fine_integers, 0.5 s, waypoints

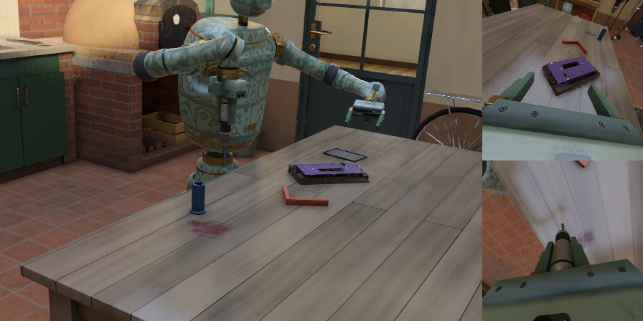R 384 -529 272, 0 0 -100, 98 -20 0, 31. L 551 139 160, 14 -90 -41, -99 -16 0, 105. Base. Camera 1324 -1947 692, -50 81 -30, 84 54 5
38388,-52880,27194,-24336,-19864,-66,3114,55084,13899,16021,16530,-14091,10669,10461,0,0,0

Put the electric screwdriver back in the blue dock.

35769,-59813,27341,-29278,-11414,31,2126,55110,13861,15992,16382,-14103,10763,10461,-5,32,-1
